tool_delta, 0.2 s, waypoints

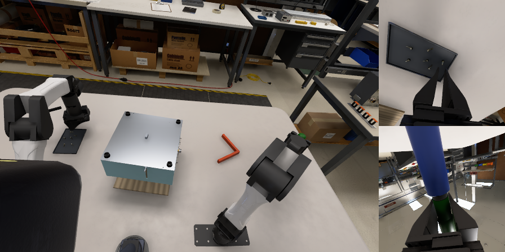R 546 597 526, 71 10 70, -70 0 71, 29. L -477 699 618, 0 100 0, -30 0 95, 14. Camera 1497, 9 71 70, 99 -12 0

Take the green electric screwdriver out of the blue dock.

R500500500500500500490 L500500502500500499499
